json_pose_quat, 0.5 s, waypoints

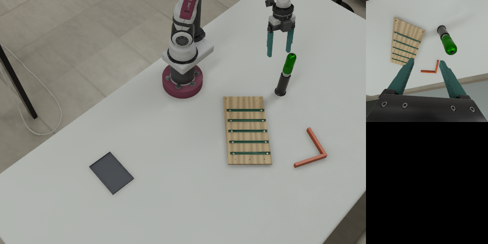R 297 190 276, 23 -12 -96, 46 89 0, 62. Camera 769 -769 1345, -39 39 -83, 71 71 0
{"arm": {"position": [0.297, 0.190, 0.276], "rotation": [0.129, 0.234, 0.963, -0.032], "gripper": 0.062}}

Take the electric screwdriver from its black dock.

{"arm": {"position": [0.296, 0.239, 0.256], "rotation": [0.167, -0.105, 0.980, 0.020]}}
